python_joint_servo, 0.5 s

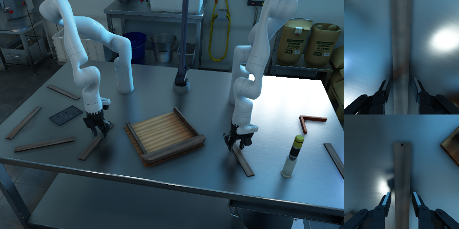R joints -27 51 -45 107 50 45 125, 498 -315 30, 0 0 -100, 16 99 0, 44. L joints -15 41 -21 113 27 31 131, 468 331 29, 0 0 -100, 41 -91 0, 45. Camera 1415 218 914, -78 -15 -61, -19 98 0
right.servo_j([-0.467, 0.881, -0.786, 1.860, 0.876, 0.791, 2.174])
right.gripper.move(0.044)
left.servo_j([-0.258, 0.712, -0.367, 1.974, 0.475, 0.541, 2.279])
left.gripper.move(0.045)

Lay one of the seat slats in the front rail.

right.servo_j([-0.462, 0.884, -0.782, 1.863, 0.881, 0.783, 2.167])
right.gripper.move(0.026)
left.servo_j([-0.252, 0.717, -0.361, 1.980, 0.481, 0.528, 2.272])
left.gripper.move(0.027)
